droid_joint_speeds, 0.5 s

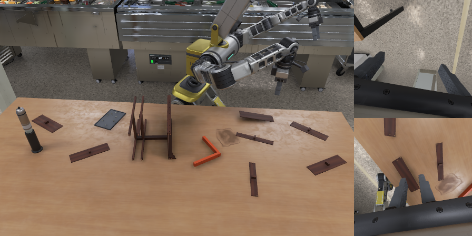R joints 121 45 -94 95 114 -106 43, 424 -211 212, -1 0 -100, 16 -99 0, 24. L joints 98 73 -60 73 94 -103 4, 468 485 223, 39 -22 -90, 3 97 -22, 110. Torso joints 225. Base. Camera 594 -1356 888, -41 68 -61, 86 51 -1

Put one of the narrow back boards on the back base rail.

[-0.16, 0.49, -0.09, -0.02, -0.31, 0.04, -0.68, 0.78, 0.00, 0.00, 0.00, 0.00, 0.00, 0.00, 0.00, 0.00, 0.001, 0.000, 0.000, 0.000]
